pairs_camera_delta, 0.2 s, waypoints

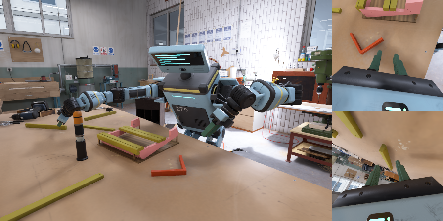R -661 72 1193, -62 48 61, -14 70 -70, 44. L 172 98 795, -58 73 37, 61 9 79, 33. Base. Camera 1153, 0 -98 -22

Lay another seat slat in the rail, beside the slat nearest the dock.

R: position x=-11 y=-1 z=+12 rotation rx=-3.4 ry=-0.1 rz=+0.6 | L: position x=+0 y=+0 z=+0 rotation rx=+0.0 ry=+0.0 rz=+0.1 | base forward=+0 left=+0 turn_left=+0.0
